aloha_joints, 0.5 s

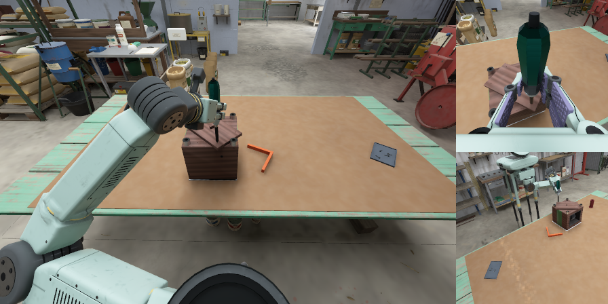R joints -78 79 48 135 102 76 -33, 694 39 326, 82 -30 -48, -34 -94 1, 28. Torso joints 606. Base. Head 0 43. Camera 238 0 581, 73 0 -68, 0 -100 0
[-1.353, 1.379, 0.844, 2.353, 1.783, 1.327, -0.582, 0.24, 0.606, 0.000, 0.000, 0.000, 0.005, 0.751]

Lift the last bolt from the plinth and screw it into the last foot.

[-1.351, 1.383, 0.840, 2.349, 1.776, 1.330, -0.580, 0.00, 0.606, 0.000, 0.000, 0.000, 0.005, 0.751]
